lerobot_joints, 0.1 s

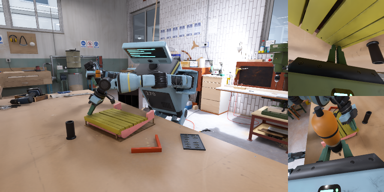R joints 129 73 -72 112 -52 62 -36, 507 -236 986, 25 78 -57, 95 -30 1, 35. L joints 134 -2 -100 53 -73 55 171, 681 -109 840, 27 -44 -85, 87 49 2, 6. Torso joints 253. Base. Camera 1240 719 1153, -78 -59 -22, -60 80 0
{"right_j1.pos": 128.6, "right_j2.pos": 73.0, "right_j3.pos": -72.0, "right_j4.pos": 111.5, "right_j5.pos": -51.7, "right_j6.pos": 61.7, "right_j7.pos": -35.7, "right_grip.pos": 32, "left_j1.pos": 134.4, "left_j2.pos": -1.6, "left_j3.pos": -100.5, "left_j4.pos": 53.0, "left_j5.pos": -73.4, "left_j6.pos": 55.3, "left_j7.pos": 171.3, "left_grip.pos": 6, "t1.pos": 253.1, "forward.pos": 0.0, "left.pos": 0.0, "turn_left.pos": 0.0}

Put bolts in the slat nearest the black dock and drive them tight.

{"right_j1.pos": 128.6, "right_j2.pos": 73.0, "right_j3.pos": -72.0, "right_j4.pos": 111.5, "right_j5.pos": -51.6, "right_j6.pos": 61.7, "right_j7.pos": -35.7, "right_grip.pos": 0, "left_j1.pos": 134.3, "left_j2.pos": -1.6, "left_j3.pos": -100.6, "left_j4.pos": 53.1, "left_j5.pos": -73.5, "left_j6.pos": 55.2, "left_j7.pos": 171.5, "left_grip.pos": 0, "t1.pos": 253.1, "forward.pos": 0.0, "left.pos": 0.0, "turn_left.pos": 0.0}
